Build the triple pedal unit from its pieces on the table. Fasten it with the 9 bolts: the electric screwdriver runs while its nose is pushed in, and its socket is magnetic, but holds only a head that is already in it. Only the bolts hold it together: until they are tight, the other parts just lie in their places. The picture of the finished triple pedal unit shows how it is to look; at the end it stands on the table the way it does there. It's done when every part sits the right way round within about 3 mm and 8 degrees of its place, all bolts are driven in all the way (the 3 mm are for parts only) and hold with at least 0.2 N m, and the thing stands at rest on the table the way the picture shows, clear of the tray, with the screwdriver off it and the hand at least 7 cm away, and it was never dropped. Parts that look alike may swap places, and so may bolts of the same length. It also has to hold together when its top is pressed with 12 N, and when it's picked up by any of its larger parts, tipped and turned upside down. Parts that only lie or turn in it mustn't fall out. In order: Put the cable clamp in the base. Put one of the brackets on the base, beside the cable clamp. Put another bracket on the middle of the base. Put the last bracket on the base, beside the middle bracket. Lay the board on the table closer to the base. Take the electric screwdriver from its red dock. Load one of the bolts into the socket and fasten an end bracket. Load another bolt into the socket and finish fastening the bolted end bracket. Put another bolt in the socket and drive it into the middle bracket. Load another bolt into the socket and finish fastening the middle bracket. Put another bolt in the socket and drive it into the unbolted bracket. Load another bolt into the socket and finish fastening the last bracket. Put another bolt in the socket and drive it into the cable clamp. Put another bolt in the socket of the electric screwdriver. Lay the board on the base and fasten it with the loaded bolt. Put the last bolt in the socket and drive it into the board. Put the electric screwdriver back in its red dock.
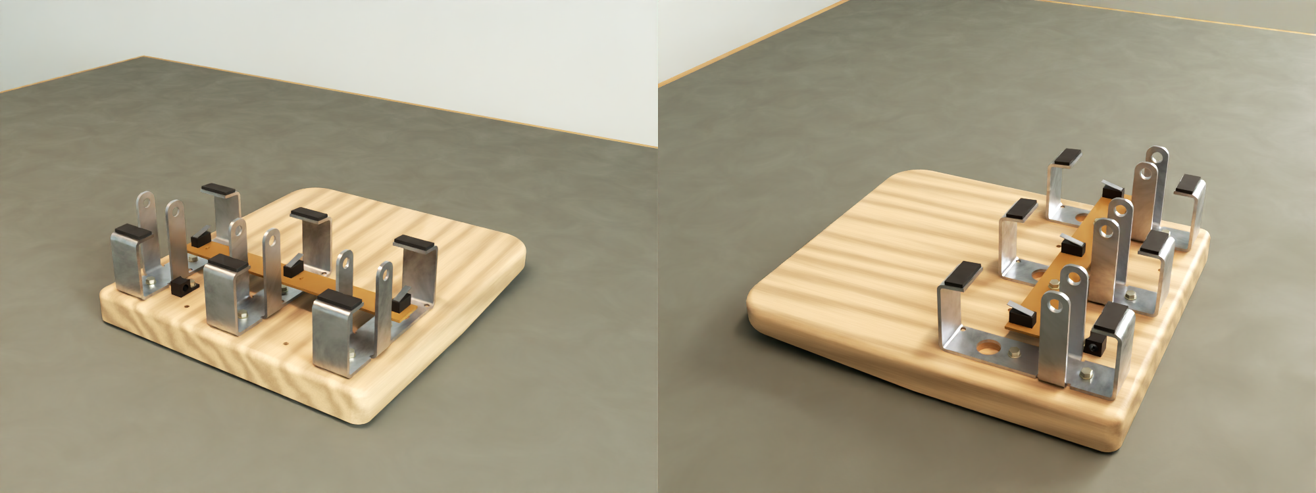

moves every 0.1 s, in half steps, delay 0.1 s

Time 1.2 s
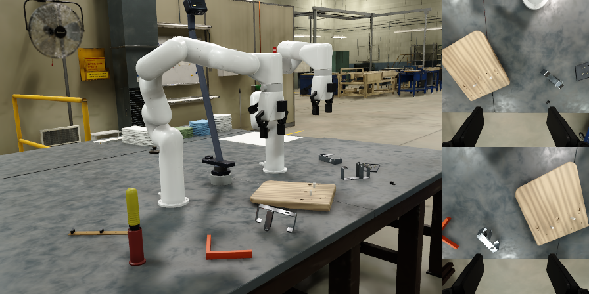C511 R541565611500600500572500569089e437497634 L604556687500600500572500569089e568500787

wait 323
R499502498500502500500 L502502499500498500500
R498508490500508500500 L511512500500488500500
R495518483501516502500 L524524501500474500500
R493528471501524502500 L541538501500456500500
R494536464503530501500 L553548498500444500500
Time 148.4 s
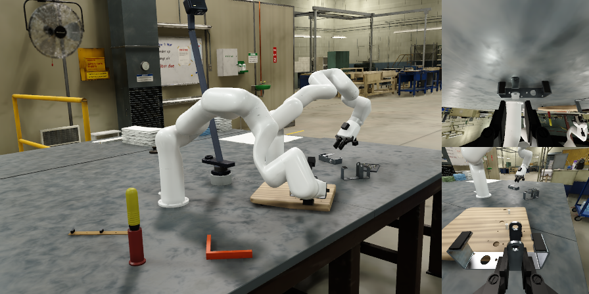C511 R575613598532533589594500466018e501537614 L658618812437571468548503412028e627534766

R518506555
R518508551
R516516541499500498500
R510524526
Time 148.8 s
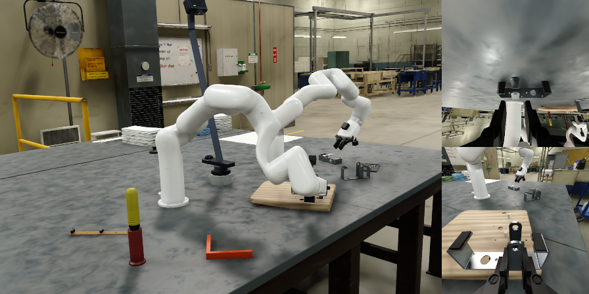C511 R578614607532533589594500466018e502535620 L658618812437571468548503412028e627534766

R504528511
R501526504
R503518501
hold
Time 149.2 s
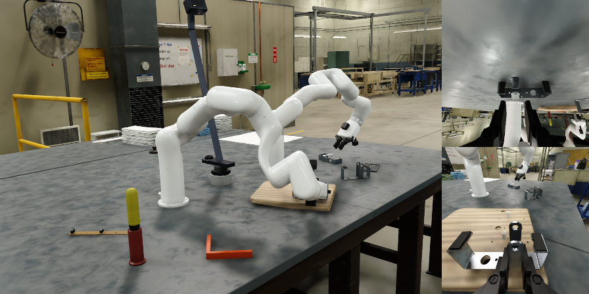C511 R580620612532533589594499466018e504536621 L658618812437571468548503412028e627534766

R500500500
hold
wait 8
R501498497
hold
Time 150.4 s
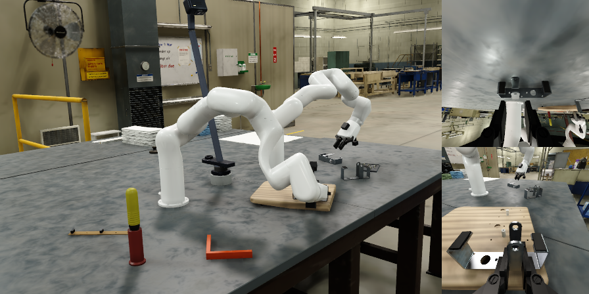C511 R580621612533533588594499466018e504537620 L658618812437571468548503412028e627534766

hold
hold
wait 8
R500500500
R500502500
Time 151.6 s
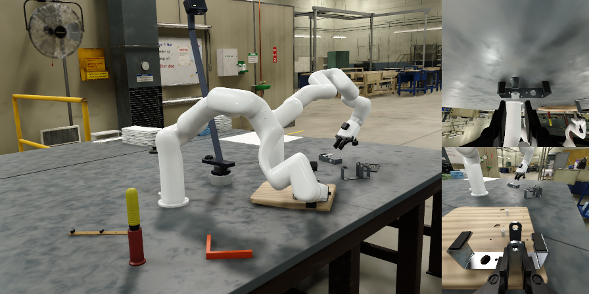C511 R580621612533533588594499466018e504537620 L658618812437571468548503412028e627534766

hold
R500504500
hold
R500502500
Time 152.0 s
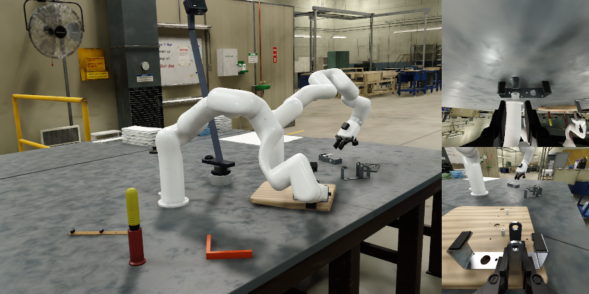C511 R580621612533533588594499466018e504537620 L658618812437571468548503412028e627534766

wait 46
R500500500500502500515
R500500500500502500510
hold
hold
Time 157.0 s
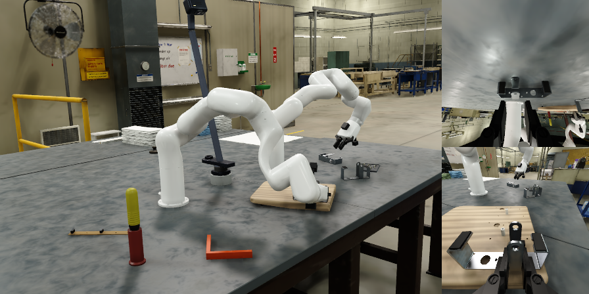C511 R580622612533534588594499465020e504537620 L658618812437571468548503412028e627534766

R499500498
R492494486 L495504498
R486488471 L487510494
R484480459e495504487 L480518488
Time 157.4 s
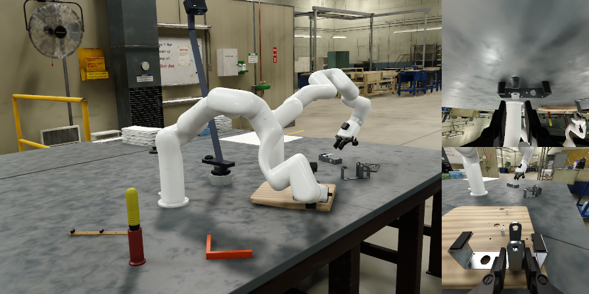C511 R580621611533533588594499465028e504537620 L658618812437571468548503412028e627533766

R485472463 L478522487
R484450470 L475524486
R478434477500504500500 L477520490
R453446480498512501500 L479520491503500501500
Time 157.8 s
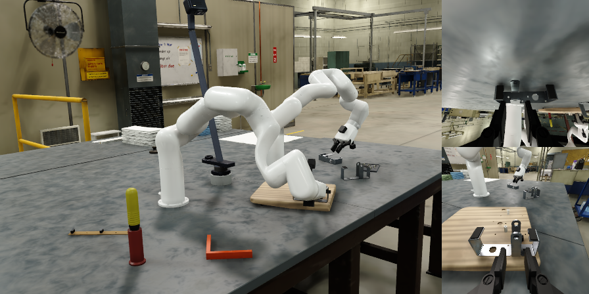C511 R577617604533534588594499465028e502536617 L654622810437571468548503412028e626532763

R421478480497522503500 L481518490
R401496479497530503500e454430529 L484516493500500500500
R400498482494530502500 L490510496499500498471
R398504487495530504500 L496508495500500500500
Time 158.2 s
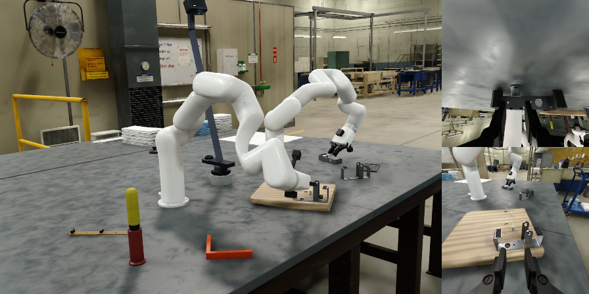C511 R562607599546536582587499451028e493522621 L649626808437571469548504413028e625531761

R397504485495530504500
R400506486495530504500
R399508480496530506500e445460518
R399508478494528507500
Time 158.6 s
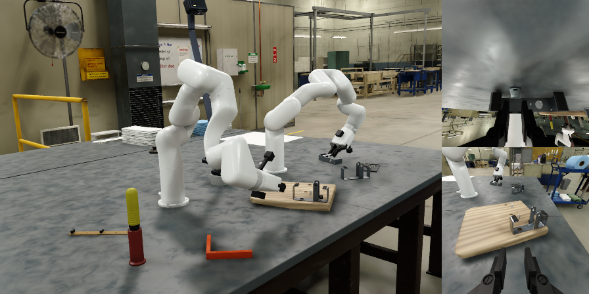C511 R541608595562539568574499433028e481510626 L649627808437571469548504413018e625531760

R401510484493526509500
R396508481492528512500
R397506479493526514500
R400506471491526514500
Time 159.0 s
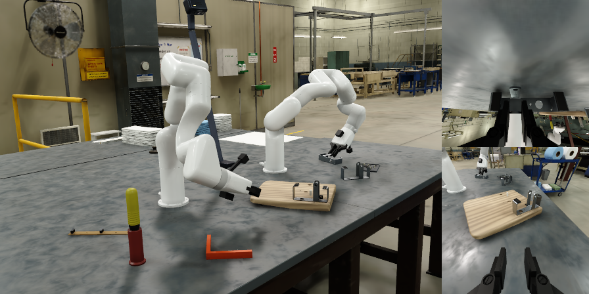C511 R519610591572546551558500419028e466502629 L649627808437571469548504413018e625531760

R399506463490526517504
R403508457490526519500
R408510453491524521508
R406508447492522523500
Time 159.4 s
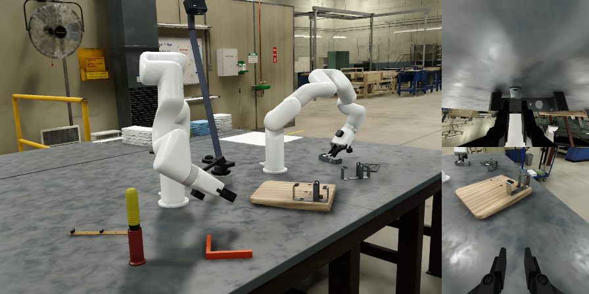C511 R498612584575557534541500409029e447497634 L649627808437571469548504413018e625530760

R403506446494520522500
R400508450494520522503e454502519
R399508457494520524506
R401508468495516526500
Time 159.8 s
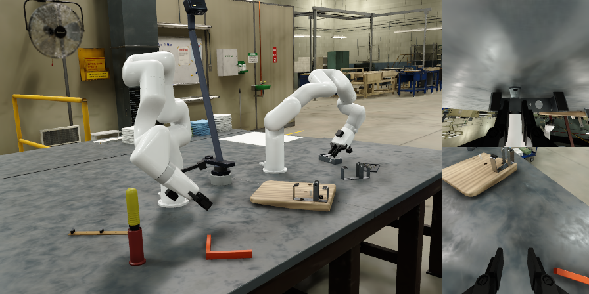C511 R477613573570570518526500403039e435497638 L649627808437571468549504413018e625530760

R394508471495516526500
R397506479495516526500
R395506486496516527500
R394506493498514527500
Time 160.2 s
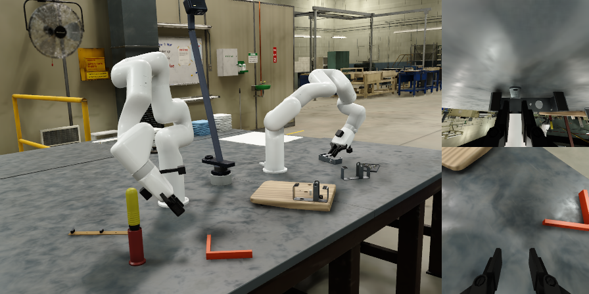C511 R455615567558581508513500401042e428497643 L649627808437571468549504413018e625530760

R393506502499512529500
R394508510500512532500
R395510516501512534500
R395508518501510536500
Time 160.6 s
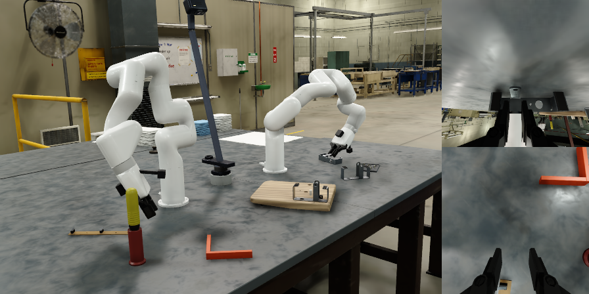C511 R435616567543590502505500400042e426498650 L649627808437571468549504413018e625530760

R390506516500510539500
R399506517502508538500
R410508519503508535500
R431506515503506529500
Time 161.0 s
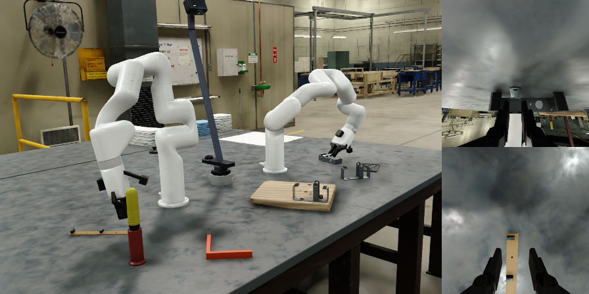C511 R410618571516599499496500400042e428497653 L649627808437571468549504413018e625530760

R454504510502502521500
R476502505
R493502503501500504500
R498500501
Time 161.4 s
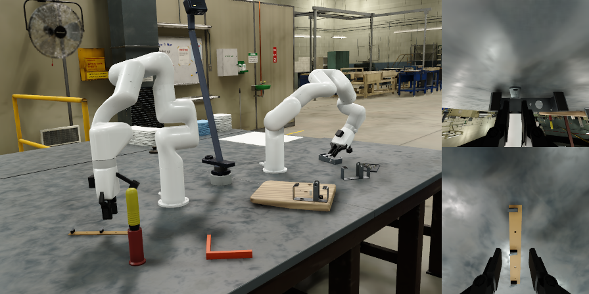C511 R399619573501600500493500400042e430497653 L649627808437571468549504413018e625530760

hold
hold
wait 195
L498490501
L498474501
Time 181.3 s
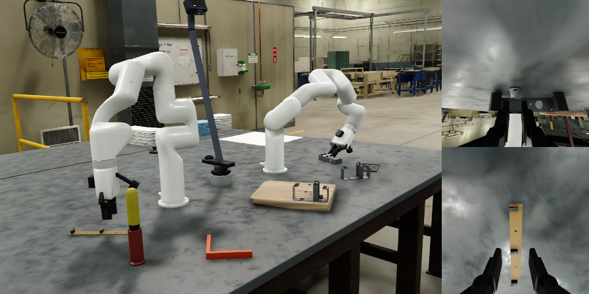C511 R399619573500600500493500400042e430497652 L649627808437571469548504413018e625530760

L501452502
L503432501
L503424501
L503424501
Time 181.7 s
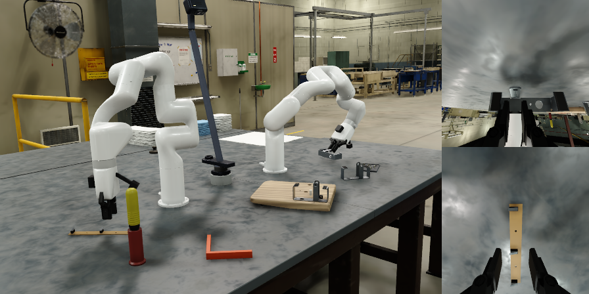C511 R399619573500600500493500400042e430497653 L648619808437571469549504413018e622526760

L500438500
L500452500e490490497
L499470498
hold
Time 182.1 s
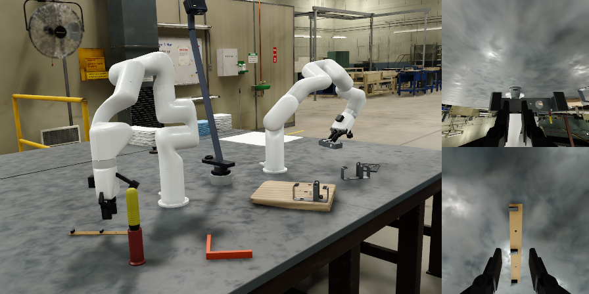C511 R399619573500600500493500400042e430497653 L649605808438572469549504413018e618521760

hold
hold
hold
hold
L501500497500502500500
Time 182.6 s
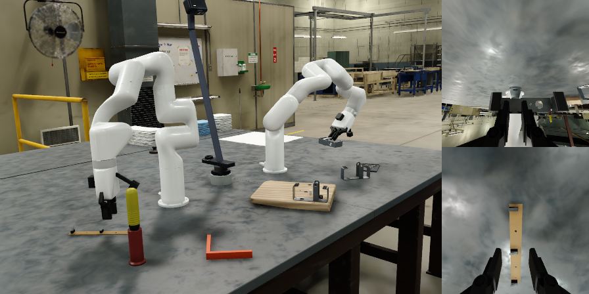C511 R399619573500600500493500400042e430497652 L649604808437571469548504413018e618521760

L507500484501508497500
L515502457503516492500
L526504425506528487500e453458463
L530506393508542482500e429442462
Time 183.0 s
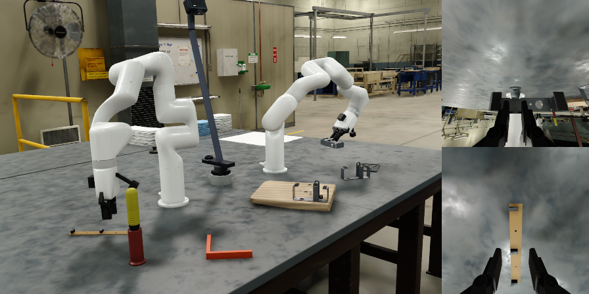C511 R399619573500600500493500400042e430497653 L651604802438574475541504409018e616519757

L530502361507556474500e405432467
L522498330503570469500e383428482
L507490303498584462500
L484480278492596458500
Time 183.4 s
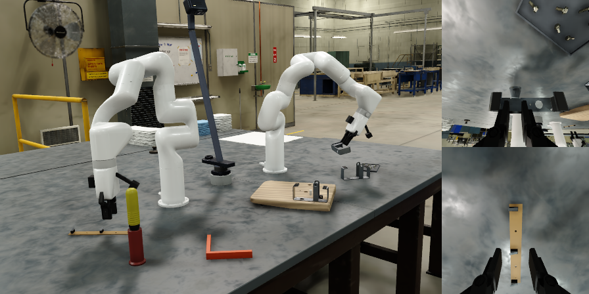C511 R399619573500600500493500400042e430497653 L656605771449586503499503400018e597506750

L455468259482608455500
L419456250471618455500e370470578
L384448264463624461500
L363444303458616471500e392500575
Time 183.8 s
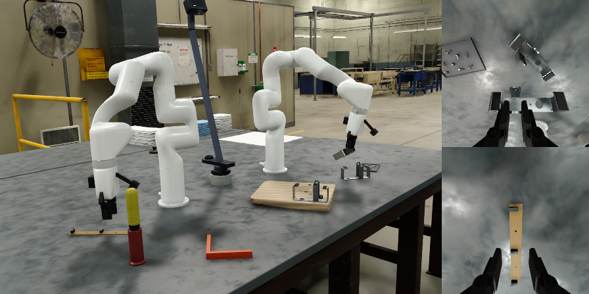C511 R399619573501600500493500400042e430497653 L645598721489598515428502431018e570496760

L362452349461596483500
L375462393467578494500
L394470424472562500500e466514550
L417478449479546502500
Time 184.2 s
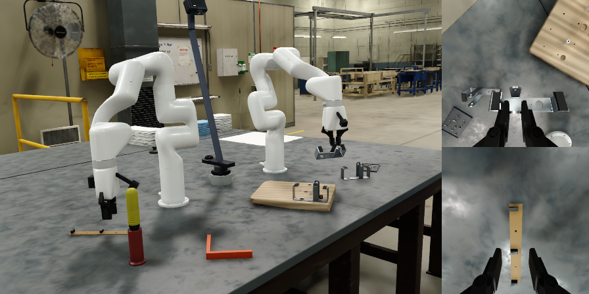C511 R399619573501600500493500400042e430497652 L618589691504600491401503490018e553497775

L441484465486532501500
L467490483493518503500
L489494494
hold
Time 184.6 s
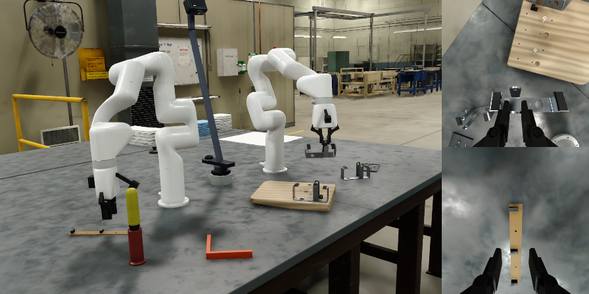C511 R399619573500600500493500400042e430497652 L607586684500598482401502510018e550499781

hold
hold
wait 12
L493500492496504501500
L483504479492508507500
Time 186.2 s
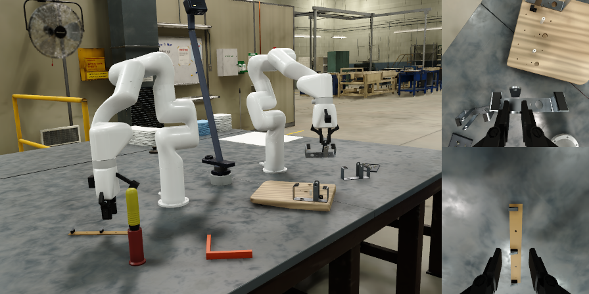C511 R399619573500600500493500400042e430497652 L607586684500598482401501510018e550499781

L472508462486514514500
L462512444480520519500
L456512427470522523500
L452516418464522523500
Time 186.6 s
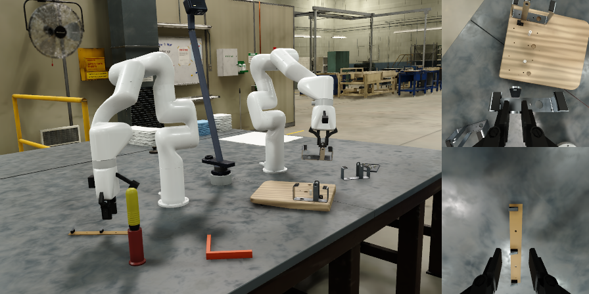C511 R399619573500600500493500400042e430497652 L602588676489596473402494520018e555498779

L460520411458518519500
L471528411454514514500
L487538423455506507500
L500550442465498499500
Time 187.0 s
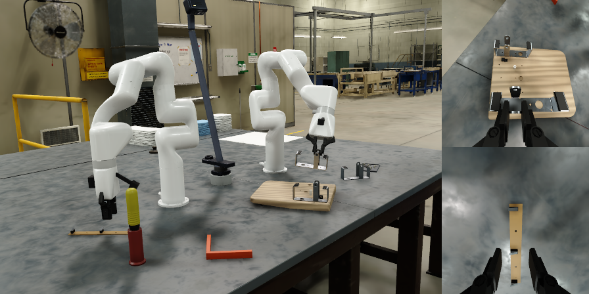C511 R399619573500600500493500400042e430497652 L593593658471582450407489536018e564496769

L506552461476494494500
L507540480484494493500
L508522493491496495500
hold
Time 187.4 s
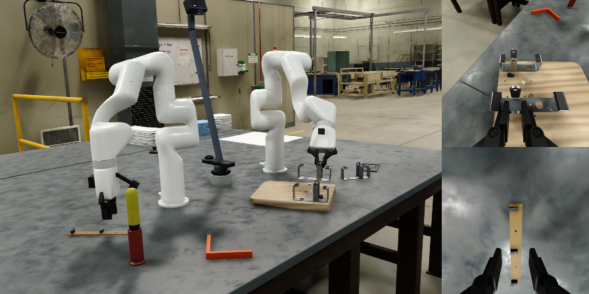C511 R399619573500600500493500400042e430497652 L594602649474571435406499535018e567496756

hold
hold
hold
hold
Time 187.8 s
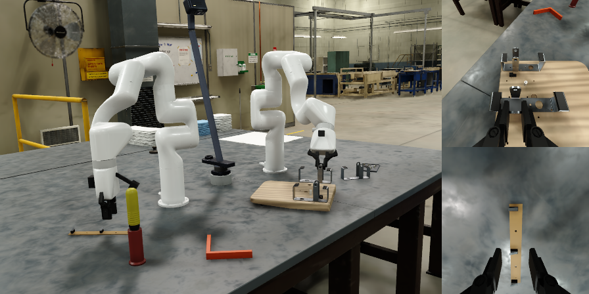C511 R399619573500600500493500400042e430497652 L594604649475571434406500535018e567496755

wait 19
L498500494
L494504485498500501500
L490510480
L489518478
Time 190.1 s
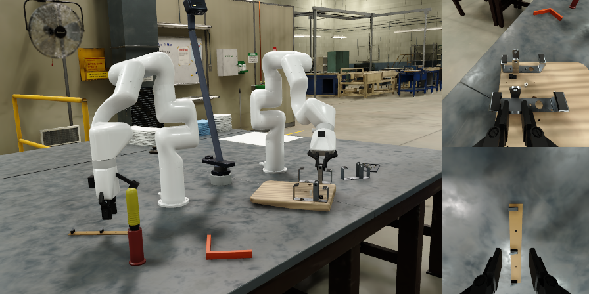C511 R399619573500600500493500400042e430497652 L594604647475571434406500535018e567496753

L493524481
L495528487
L498526494
L499518498
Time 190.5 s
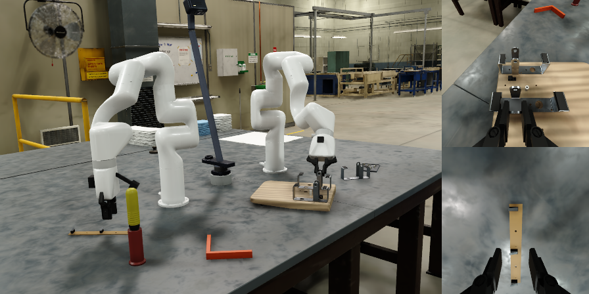C511 R399619573500600500493500400042e430497652 L592610644475571434406500535018e567497746

L502512499
hold
hold
hold
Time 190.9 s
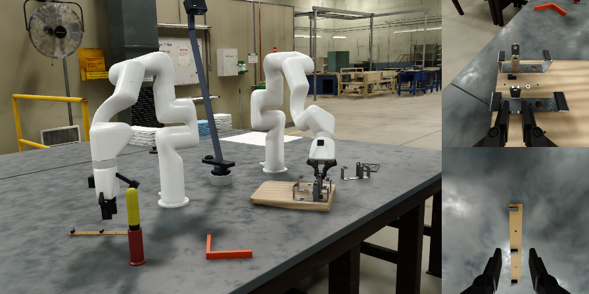C511 R399619573500600500493500400042e430497652 L592612644475571434406500535018e567498743

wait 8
L501502502
L499504503
L499506503
hold
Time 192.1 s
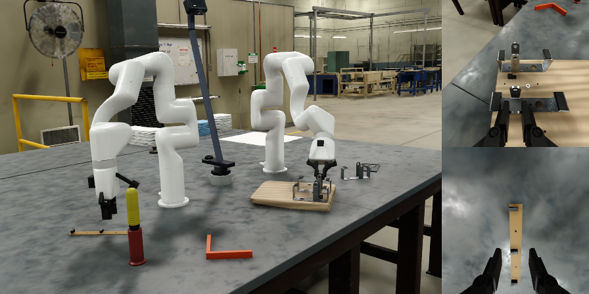C511 R399619573500600500493500400042e430497652 L592613644475571434406500535018e567498743

L501502502
hold
hold
hold
hold
